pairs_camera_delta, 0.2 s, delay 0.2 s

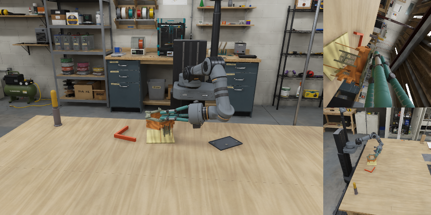R 8 41 1211, -95 7 30, -31 -19 -93, 14. Base. Camera 595, 0 -94 -33

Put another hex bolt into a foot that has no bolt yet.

position x=+6 y=-17 z=-7 rotation rx=-1.0 ry=+1.2 rz=-3.6 | base forward=+0 left=+0 turn_left=+0.0
